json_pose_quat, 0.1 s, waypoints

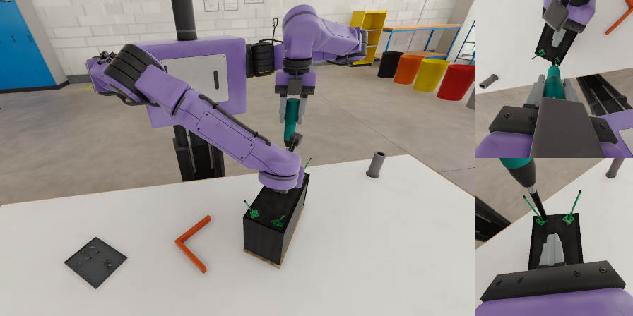R 405 180 927, -55 47 -69, 65 76 0, 0. L 349 210 1088, 1 0 -100, -54 -84 0, 36. Base. Camera 824 -102 1334, -79 25 -56, 33 94 -4
{"right": {"position": [0.405, 0.180, 0.927], "rotation": [0.371, -0.316, -0.862, -0.137], "gripper": 0.000}, "left": {"position": [0.349, 0.210, 1.088], "rotation": [0.001, 0.960, -0.281, 0.004], "gripper": 0.036}, "base": [0.000, 0.000, 0.000]}

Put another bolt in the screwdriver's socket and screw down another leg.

{"right": {"position": [0.405, 0.180, 0.925], "rotation": [0.370, -0.315, -0.863, -0.136]}, "left": {"position": [0.349, 0.210, 1.079], "rotation": [0.003, 0.960, -0.281, 0.005], "gripper": 0.000}}
